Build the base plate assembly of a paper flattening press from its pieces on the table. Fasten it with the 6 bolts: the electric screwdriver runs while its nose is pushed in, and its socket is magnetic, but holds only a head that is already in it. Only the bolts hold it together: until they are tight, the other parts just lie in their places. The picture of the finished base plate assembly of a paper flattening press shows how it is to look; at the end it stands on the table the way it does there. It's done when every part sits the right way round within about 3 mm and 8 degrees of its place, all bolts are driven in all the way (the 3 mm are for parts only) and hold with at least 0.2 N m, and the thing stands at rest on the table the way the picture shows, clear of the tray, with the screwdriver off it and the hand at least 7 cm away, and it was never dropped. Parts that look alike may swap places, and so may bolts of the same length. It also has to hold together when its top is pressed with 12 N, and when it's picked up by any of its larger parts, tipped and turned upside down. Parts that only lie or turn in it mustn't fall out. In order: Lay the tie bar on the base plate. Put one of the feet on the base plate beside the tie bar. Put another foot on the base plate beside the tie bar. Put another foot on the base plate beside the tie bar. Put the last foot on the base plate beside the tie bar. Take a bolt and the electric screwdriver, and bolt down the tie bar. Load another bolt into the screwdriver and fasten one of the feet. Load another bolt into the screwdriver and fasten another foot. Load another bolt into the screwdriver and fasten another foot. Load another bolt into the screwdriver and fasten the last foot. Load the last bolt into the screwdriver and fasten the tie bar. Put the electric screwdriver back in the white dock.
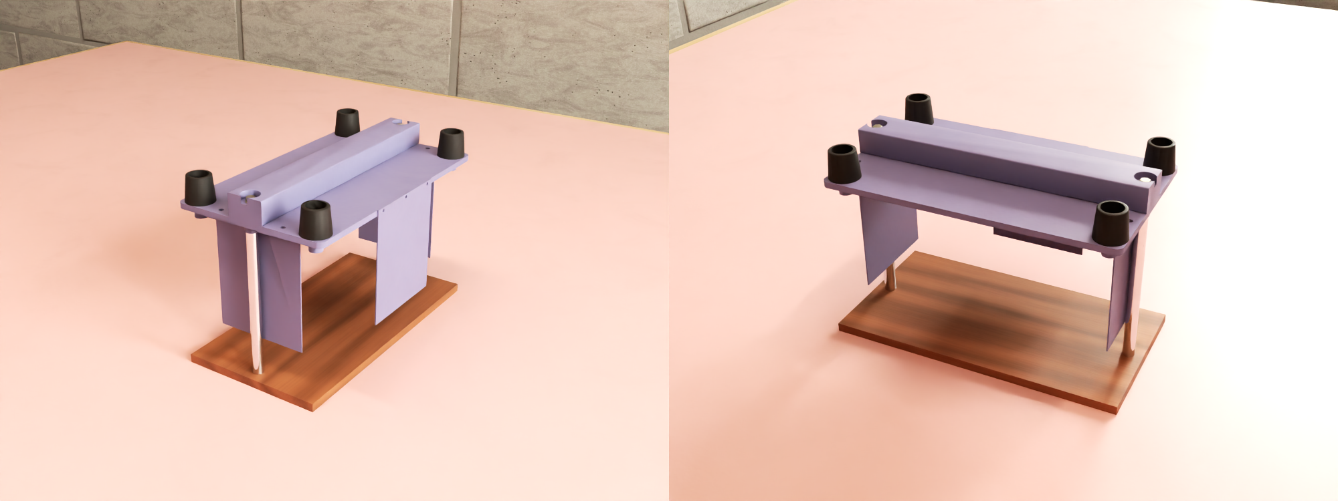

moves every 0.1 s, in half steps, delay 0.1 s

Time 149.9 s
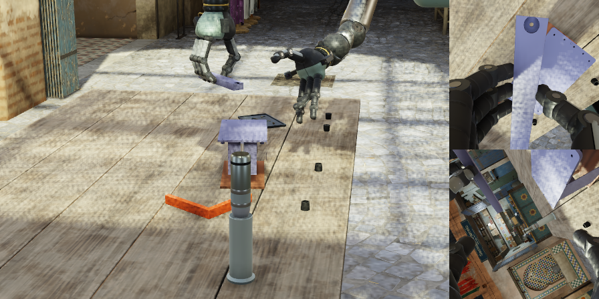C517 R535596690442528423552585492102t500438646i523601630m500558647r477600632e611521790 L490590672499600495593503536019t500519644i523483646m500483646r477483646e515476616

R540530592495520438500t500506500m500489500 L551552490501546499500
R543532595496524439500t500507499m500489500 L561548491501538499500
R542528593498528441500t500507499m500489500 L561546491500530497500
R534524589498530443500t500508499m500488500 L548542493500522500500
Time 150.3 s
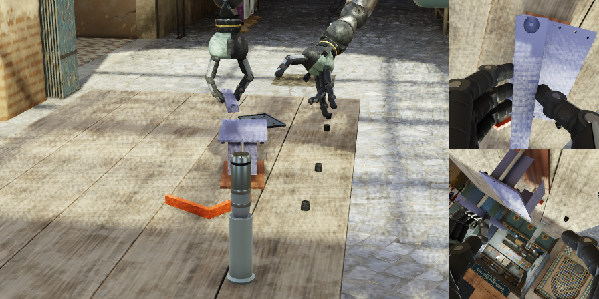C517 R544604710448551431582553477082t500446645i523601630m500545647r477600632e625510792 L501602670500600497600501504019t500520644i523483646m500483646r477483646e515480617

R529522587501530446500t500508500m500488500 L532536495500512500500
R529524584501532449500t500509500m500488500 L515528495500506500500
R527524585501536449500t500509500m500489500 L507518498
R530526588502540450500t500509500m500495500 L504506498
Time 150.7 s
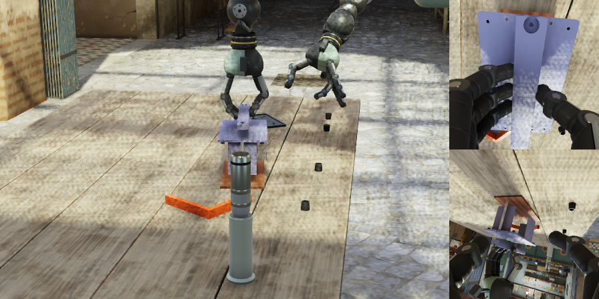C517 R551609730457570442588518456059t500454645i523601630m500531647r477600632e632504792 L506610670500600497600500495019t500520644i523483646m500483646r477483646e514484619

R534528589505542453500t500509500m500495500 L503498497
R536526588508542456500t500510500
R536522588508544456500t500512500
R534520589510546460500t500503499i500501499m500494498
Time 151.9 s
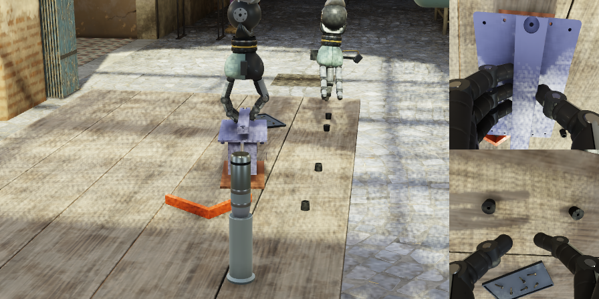C517 R573627791495600493495492400029t500475644i523599633m500522646r477602630e630503793 L506611670499600497600500495019t500520644i523483646m500483646r477483646e514485619

R512532531511522491500i500502498
R509530517507510495500i500504496
R506520503r500502498
R506510497i500502498
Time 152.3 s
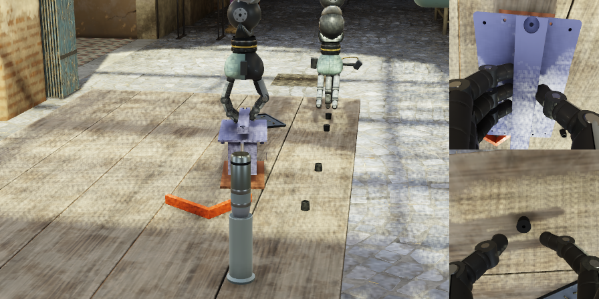C517 R575634798500600500480500402034t500473645i523601630m500525647r477601631e626507793 L506611670500600497600500495019t500520644i523483646m500483646r477483646e514485619

R503502497500500500500
hold
hold
hold
hold
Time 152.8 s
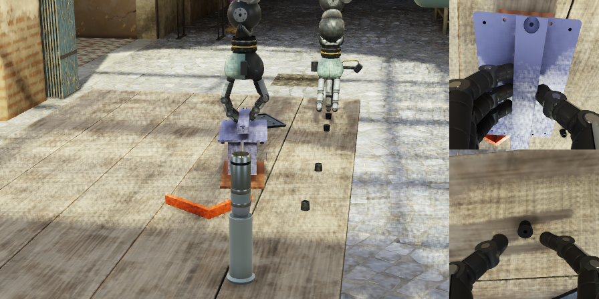C517 R575635798501600500480500402034t500473645i523602629m500525647r477601631e626507793 L506611670500600497600500495019t500520644i523483646m500483646r477483646e514485619

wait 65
L500498497499500501500
L500500497499498504500
L500502497500498506500
L498502496502500504500
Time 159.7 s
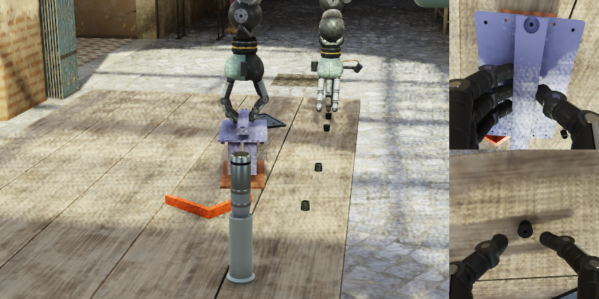C517 R575635798501600500480500402034t500473645i523602629m500525647r477601631e626507793 L506612670497600497600503496019t500520644i523483646m500483646r477483646e514485619

L498504496500500503500
L501504496
L503502497
L503502497
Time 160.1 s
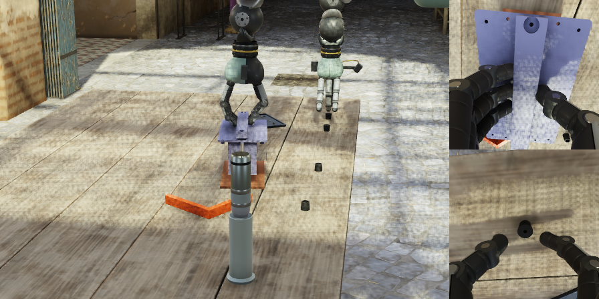C517 R575635798501600500480500402034t500473645i523602629m500525647r477601631e626507793 L506614670496600497600504496019t500520644i523483646m500483646r477483646e514486620

L503502497
L503500497
L501500499
L501502499
L501504499
L501496499m500518493
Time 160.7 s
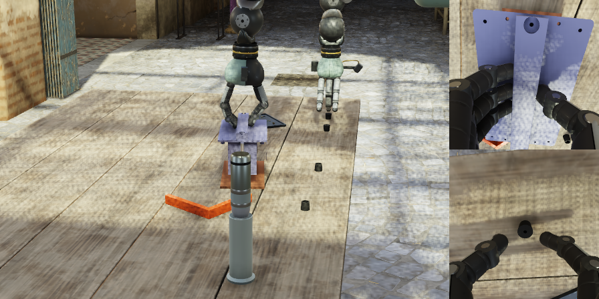C517 R576635798500600500480500402034t500473645i523602629m500525647r477601631e625507793 L506614669496600498600504496019t500520644i523483646m500483646r477483646e514487620

Lr500520491
L501496499
hold
hold
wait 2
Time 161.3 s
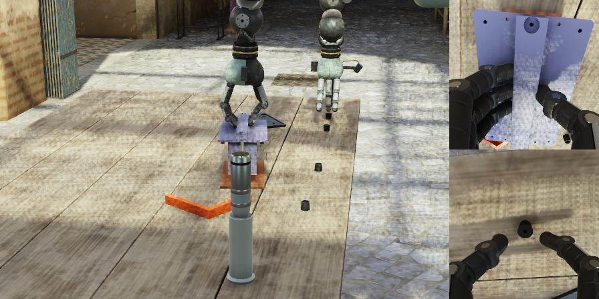C517 R575635798500600500480500402034t500473645i523602629m500525647r477601631e626507793 L506614670496600498600504496019t500520644i523483646m500483646r477483646e514487620

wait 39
Li500517494
hold
hold
hold
hold
hold
hold
hold
hold
hold
hold
hold
hold
hold
hold
hold
hold
hold
hold
hold
hold
hold
hold
hold
hold
L501494499
L501490499
L503488497500500503500t500468483
L504490498
hold
L504494498500500503500
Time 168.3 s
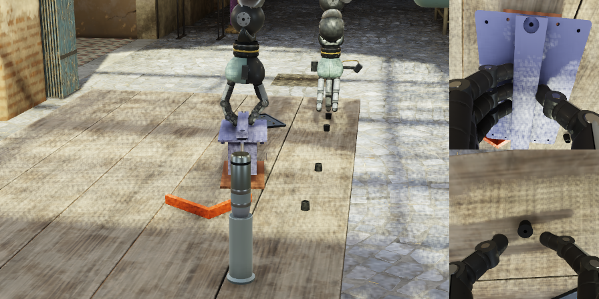C517 R575635798501600500480500402034t500473645i523602629m500525647r477601631e626507793 L506613670495600498600505496019t500520644i523483646m500483646r477483646e514486620

L504498498
L501500499
L500502497
L503502497
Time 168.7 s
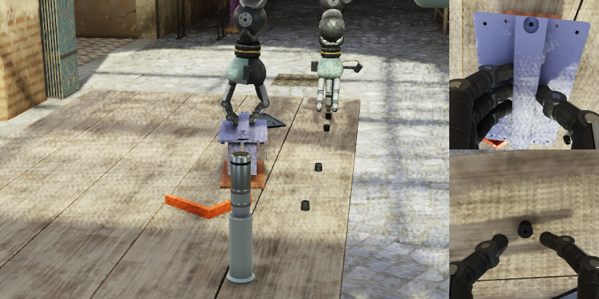C517 R576635798500600500480500402034t500473645i523602629m500525647r477601631e626507793 L506614670494600498600506496019t500520644i523483646m500483646r477483646e514486620

L503500497
hold
L503500497
L503502497
L503504497
L501496499i500518493
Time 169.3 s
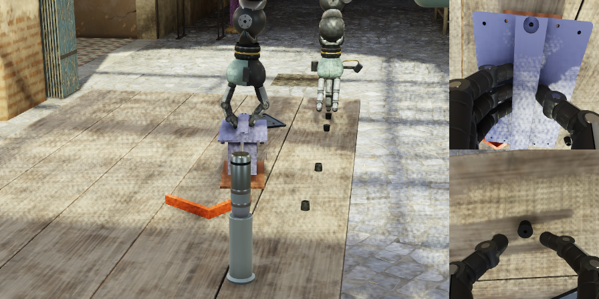C517 R576635798500600500480500402034t500473645i523602629m500525647r477601631e625507793 L506614670494600498600506496019t500519644i523483646m500483646r477483646e514487620

Lt500469484
hold
hold
hold
hold
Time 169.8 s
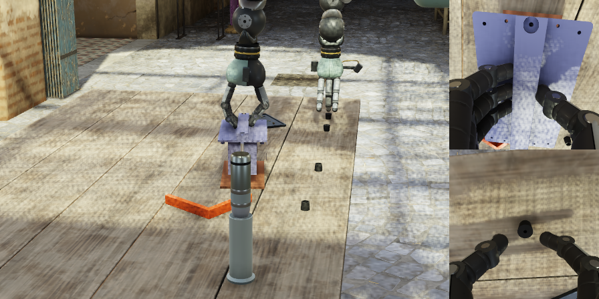C517 R575635798500600500480500402034t500473645i523602629m500525647r477601631e626507793 L506614670494600498600506496019t500519644i523483646m500483646r477483646e514487620

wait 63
Lt500471485m500518493r500519491
L503498497500500500500t500485494i500509497m500509497r500510496
Lt500501500i500500501m500500501r500500501
Li500499500m500499500r500499500
hold
Lt500501500i500499499m500499499r500499499
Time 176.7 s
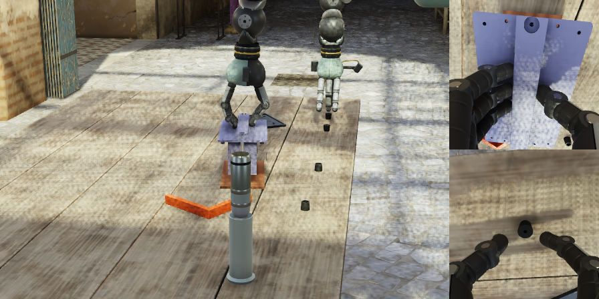C517 R576635798500600500480500402034t500473645i523602629m500525647r477601631e626507793 L506614670494600498600506496022t500521644i523482647m500481647r477481647e514487620

Lt500502500i500498500m500498500r500498500
Lt500506500i500494500m500494500r500495500
Lt500511500i500491500m500491500r500491500
Lt500512500i500492500m500492500
Lt500511500
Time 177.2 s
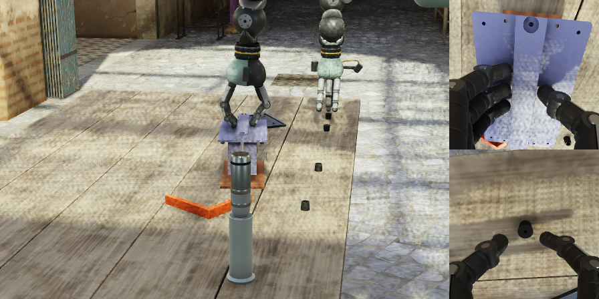C517 R576635798500600500480500402034t500473645i523602629m500525647r477601631e625507793 L506614670494600498600506496034t500527644i523475647m500475647r477475646e514487620

Lt500509500
Lr500499500
Lt500504501i500499500
Lt500501501
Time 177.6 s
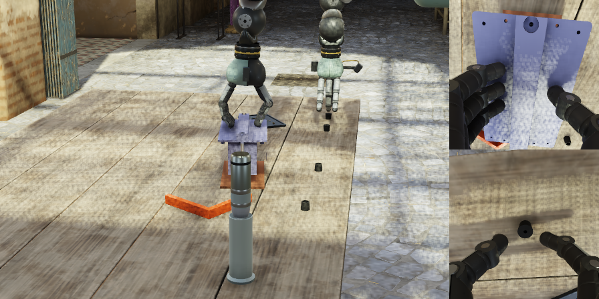C517 R576635798500600500480500402034t500473645i523602629m500525647r477601631e625507793 L506614670494600498600506496047t500536645i523471647m500471647r477472646e514487620

Lt500500501
Lt500499501
Lt500498501
hold
Lt500497500
L500502497t500497500
Lt500496500
hold
Lt500496499
Lt500496499
hold
Lt500497500
hold
